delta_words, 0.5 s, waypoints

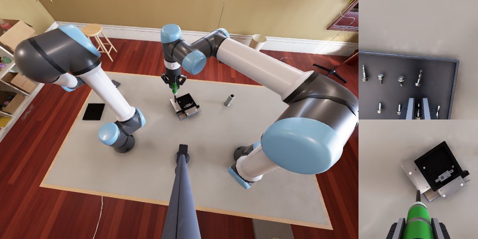R -28 540 466, 1 100 2, 99 -1 -12, 31. L -631 814 679, 0 100 0, -43 0 -90, 8. Camera 842, 0 91 42, 100 0 0

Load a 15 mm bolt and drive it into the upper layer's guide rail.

R left 80 up 17 near 30 tipleft 1 close 31 L down 1 open 1
